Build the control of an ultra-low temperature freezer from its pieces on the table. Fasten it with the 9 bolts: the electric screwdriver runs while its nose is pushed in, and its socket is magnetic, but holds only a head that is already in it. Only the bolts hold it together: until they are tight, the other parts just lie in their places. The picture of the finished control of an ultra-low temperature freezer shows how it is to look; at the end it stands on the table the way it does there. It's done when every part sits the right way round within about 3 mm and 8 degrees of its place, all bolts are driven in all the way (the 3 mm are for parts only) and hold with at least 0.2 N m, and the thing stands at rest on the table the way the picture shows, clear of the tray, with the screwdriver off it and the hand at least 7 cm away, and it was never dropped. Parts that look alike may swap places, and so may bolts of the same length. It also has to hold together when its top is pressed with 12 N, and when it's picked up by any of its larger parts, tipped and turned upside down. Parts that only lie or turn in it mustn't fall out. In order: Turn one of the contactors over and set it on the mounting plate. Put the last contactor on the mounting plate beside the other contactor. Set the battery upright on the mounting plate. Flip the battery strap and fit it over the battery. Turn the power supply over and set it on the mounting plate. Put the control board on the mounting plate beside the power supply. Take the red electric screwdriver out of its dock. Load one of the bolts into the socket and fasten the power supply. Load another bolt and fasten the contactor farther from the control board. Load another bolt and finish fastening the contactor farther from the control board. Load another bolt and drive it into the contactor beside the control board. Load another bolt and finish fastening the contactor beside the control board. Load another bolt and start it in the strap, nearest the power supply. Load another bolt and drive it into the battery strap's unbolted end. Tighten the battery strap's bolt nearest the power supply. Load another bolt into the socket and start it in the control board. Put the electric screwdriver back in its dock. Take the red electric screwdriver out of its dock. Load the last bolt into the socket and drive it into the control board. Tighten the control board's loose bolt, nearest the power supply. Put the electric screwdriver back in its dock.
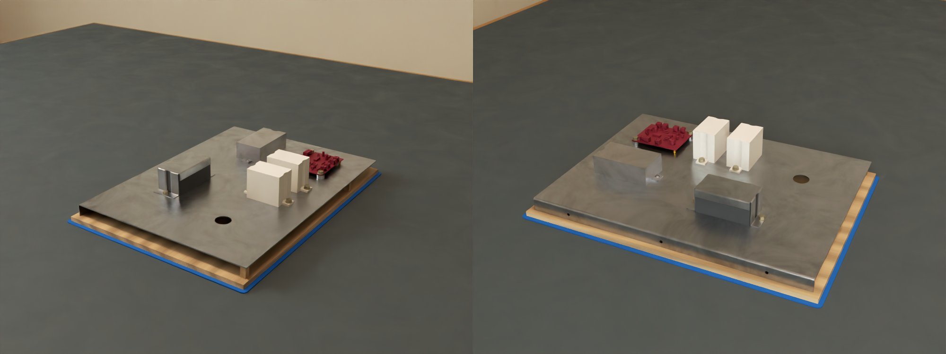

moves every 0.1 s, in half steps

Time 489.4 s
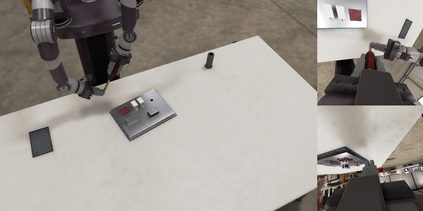C553 R433781484567567532458499591002e393673471 L448750490457588481419453464030e472634525

R498496498
R502496498
R504498499
R504500501
R503498503
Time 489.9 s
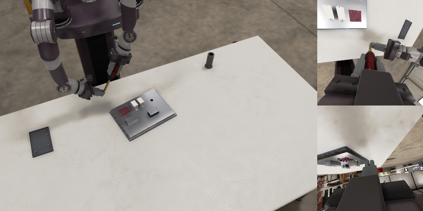C553 R434781483567567532458498591002e393673471 L448750490458589480419454464030e472634525

hold
R501496506
R503498505
R505498505
hold
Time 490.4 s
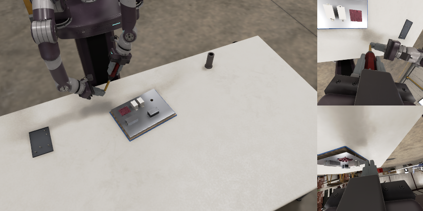C553 R434781484567567532458499591002e394673471 L449750490459589481419454463030e472633525

hold
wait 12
R503492503
R505486505
hold
hold
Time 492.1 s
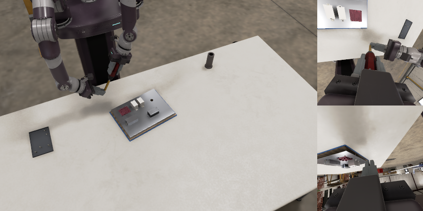C553 R434780484567567532458499591002e394672472 L449750490458589481419454464030e472633526

R500498502
R498502500
R498502500
hold
hold
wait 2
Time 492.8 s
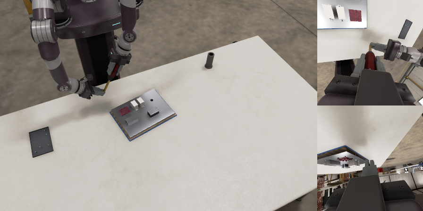C553 R434780484567567532458498591002e393673471 L448750490458589481419454464030e472634525

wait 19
R500498502500500500514
hold
R501500504
hold
R500498502
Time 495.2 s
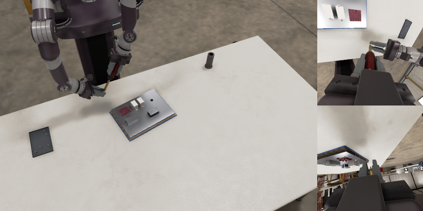C553 R434780484567567532458498591016e394673471 L448750490458588481419453464030e472634525

hold
hold
R496506501
R489516496
R473512487496498501500
R456500475492494500503
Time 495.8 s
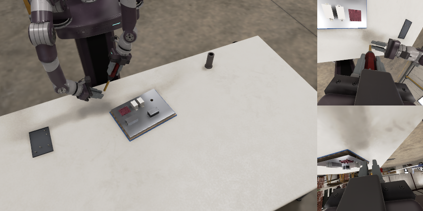C553 R430783482567567532457500590017e391675470 L448750490458588481419453464030e472634525

R444496457475478499500 L507496496501502496500
R435502436453456498495 L522496487502506489500
R432504421438442499500 L534496478501510485500
R431506417436436499495 L543498472502512483500
R433506418439430501500 L548498467504514481500
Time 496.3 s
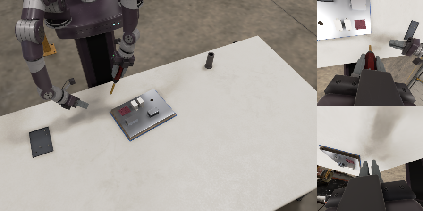C553 R411784463555580525424536553012e381672469 L456750484467593486412464470030e473633521

R433504416441428503500 L550498465504514479500
R430504415444426506500 L548498467504514479500
R429504419446424508500 L548498467504516479500
R429504419449422509500 L550500467506516478500
R429504417454420512497 L548502465506514478500
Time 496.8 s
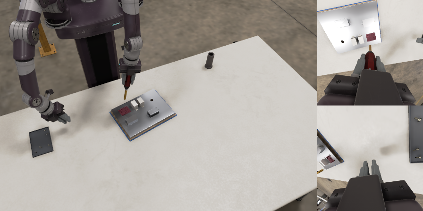C553 R392785441536592514412539472012e375672468 L469751474484599494403484482030e475633514

R430502415456418516507 L548502465506514478500
R431502417461418517500 L546504466506516480500
R431502417465416518500 L539516473505514485500
R431502417467416519500 L525532484504510489500
R439510427473426518500 L513540493503504493500
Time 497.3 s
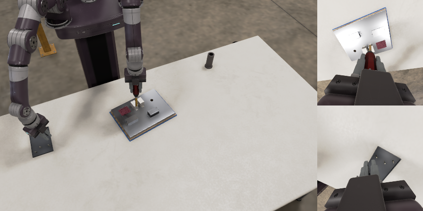C553 R373787418515599503457509410009e372679465 L479756466498600500400498493030e476641508

R451520445481444516503 L502540502
R470530468488464511503 L499526504
R489536488493484506496 L499508504
R500528500
hold
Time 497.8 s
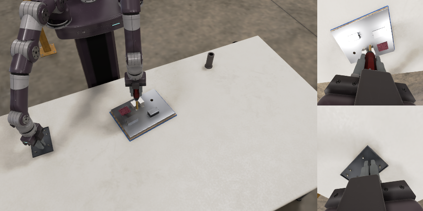C553 R367795412509600499478501403007e371691464 L479761466499600500400499493030e476646506

hold
hold
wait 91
R500498502
R500504502 L498498502498502498500
R501512504 L497500505
